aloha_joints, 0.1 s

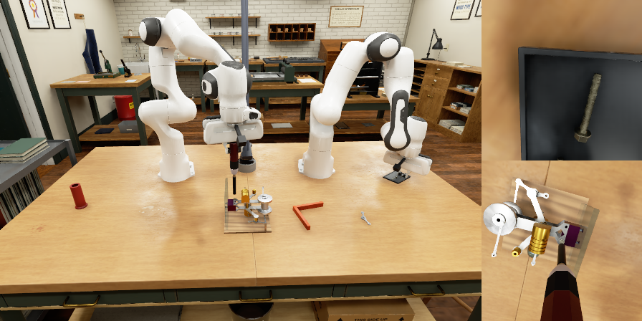R joints 13 -12 26 136 6 55 20, 422 -61 296, 0 -1 -100, 26 -97 1, 28. L joints -84 22 2 152 -10 7 -126, 132 761 19, -1 0 -100, -80 -60 1, 14. Camera 1300 -54 674, -90 2 -43, 2 100 -1
[-1.468, 0.376, 0.039, 2.646, -0.170, 0.121, -2.194, 0.17, 0.220, -0.208, 0.460, 2.377, 0.103, 0.959, 0.348, 0.35]

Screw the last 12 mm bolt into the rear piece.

[-1.487, 0.370, 0.056, 2.648, -0.180, 0.126, -2.190, 0.17, 0.220, -0.209, 0.460, 2.376, 0.103, 0.961, 0.348, 0.00]
